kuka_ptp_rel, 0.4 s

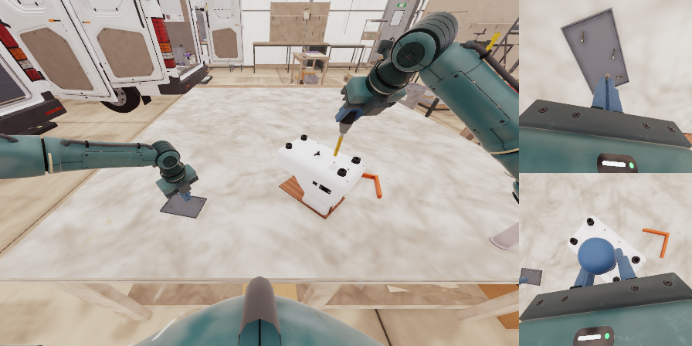R joints 82 46 -53 100 63 -94 39, 573 -238 347, 61 6 -79, 9 -100 0, 36. L joints 100 42 -123 89 89 -59 -86, 535 262 65, 17 4 -99, 72 -69 9, 2. Torso joints 354. Base. Head 0 40. Camera 114 0 531, 77 0 -64, 0 -100 0

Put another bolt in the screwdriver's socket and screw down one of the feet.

R: PTP_REL {A1 3.17, A2 -3.99, A3 1.72, A4 -3.89, A5 5.61, A6 0.09, A7 -9.84}
R: GRIP(26.2)
L: PTP_REL {A1 1.37, A2 -2.04, A3 0.99, A4 11.15, A5 -20.00, A6 1.46, A7 12.42}
L: GRIP(0.0)
SET_torso({t1 1.7})
